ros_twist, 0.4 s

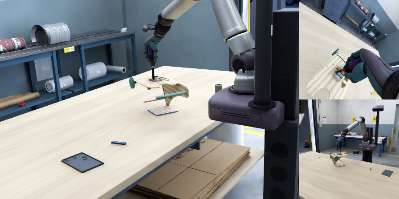R 627 -154 280, 1 -2 -100, 96 -28 2, 26, tips 11 24 124, 22 64 125, 5 66 125, -12 61 122, -28 62 109. Base. Camera -510 1321 622, 60 -75 -28, -79 -60 -6

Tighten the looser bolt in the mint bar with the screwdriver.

twist: {linear: {x: 0.000, y: -0.001, z: 0.000}, angular: {x: 0.00, y: 0.00, z: 0.00}}
gripper: {position: 0.011}
thumb: {thumb_x: 0.001, thumb_y: -0.001, thumb_z: 0.001}
index: {index_x: -0.002, index_y: 0.003, index_z: 0.000}
middle: {middle_x: -0.001, middle_y: 0.003, middle_z: 0.000}
ring: {ring_x: 0.000, ring_y: 0.000, ring_z: 0.000}
little: {little_x: 0.000, little_y: 0.000, little_z: 0.000}
cmd_vel: {linear: {x: 0.000, y: 0.000}, angular: {z: 0.000}}
